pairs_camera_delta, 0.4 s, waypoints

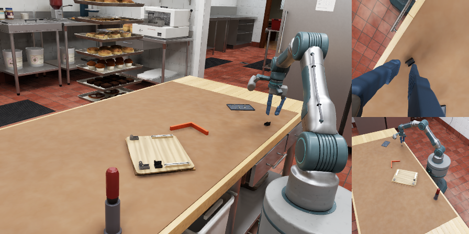R 484 -24 1637, -10 93 36, -95 -19 23, 25. Base. Camera 609, 7 -93 -36

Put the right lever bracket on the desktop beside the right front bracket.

position x=-5 y=-3 z=+8 rotation rx=+0.9 ry=+25.8 rz=+13.6
